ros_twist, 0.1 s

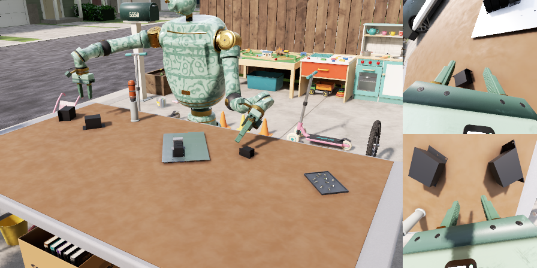R 539 -380 131, 0 0 -100, 13 -99 0, 50. L 512 526 66, 84 -12 -53, -51 -53 -68, 65. Base. Camera 1814 1189 662, -78 -51 -37, -54 84 -3

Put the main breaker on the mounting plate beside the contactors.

right_twist: {linear: {x: 0.000, y: 0.000, z: 0.000}, angular: {x: 0.00, y: 0.00, z: 0.00}}
right_gripper: {position: 0.050}
left_twist: {linear: {x: -0.037, y: 0.115, z: -0.040}, angular: {x: -1.45, y: 0.21, z: 0.69}}
left_gripper: {position: 0.065}
cmd_vel: {linear: {x: 0.000, y: 0.000}, angular: {z: 0.00}}
